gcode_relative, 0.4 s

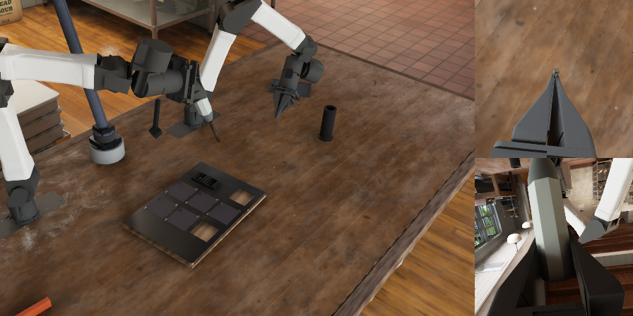R 282 98 278, -1 97 -26, -100 -3 -6, 34. L 307 409 88, 21 -62 -76, -94 -35 2, 2. Camera 1034 -653 883, -51 62 -60, 75 66 4

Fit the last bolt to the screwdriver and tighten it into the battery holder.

T1 G91 G1 X0.0 Y0.0 Z0.0 A0.1 B-0.1 C0.1 S23.8
T2 G91 G1 X0.9 Y-90.7 Z0.8 A-8.9 B-4.0 C-8.2 S0.0
